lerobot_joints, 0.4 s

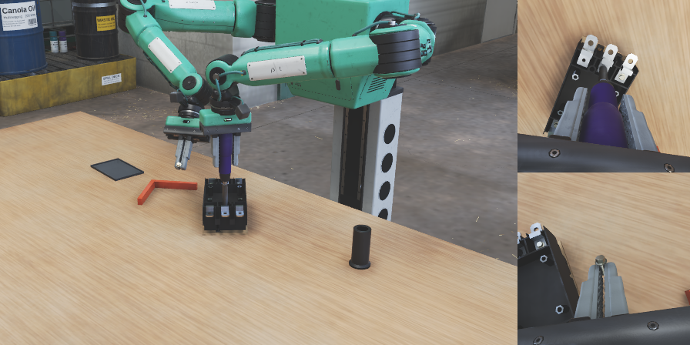R joints 97 35 -118 117 -142 47 -102, 595 -67 893, 57 33 -75, 51 -86 0, 4. L joints 99 28 -105 97 96 -78 128, 591 88 943, 0 -1 -100, 87 -50 1, 35. Torso joints 615. Camera 1588 1117 1479, -68 -63 -37, -68 73 1
{"right_j1.pos": 96.8, "right_j2.pos": 35.2, "right_j3.pos": -118.3, "right_j4.pos": 117.0, "right_j5.pos": -141.7, "right_j6.pos": 47.0, "right_j7.pos": -102.3, "right_grip.pos": 3, "left_j1.pos": 98.6, "left_j2.pos": 27.6, "left_j3.pos": -104.6, "left_j4.pos": 96.7, "left_j5.pos": 96.5, "left_j6.pos": -78.2, "left_j7.pos": 127.6, "left_grip.pos": 31, "t1.pos": 614.8}

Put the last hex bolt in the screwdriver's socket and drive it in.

{"right_j1.pos": 96.8, "right_j2.pos": 35.2, "right_j3.pos": -118.4, "right_j4.pos": 116.9, "right_j5.pos": -141.5, "right_j6.pos": 47.0, "right_j7.pos": -102.4, "right_grip.pos": 0, "left_j1.pos": 98.2, "left_j2.pos": 27.3, "left_j3.pos": -105.1, "left_j4.pos": 96.6, "left_j5.pos": 95.9, "left_j6.pos": -78.0, "left_j7.pos": 127.9, "left_grip.pos": 0, "t1.pos": 614.3}
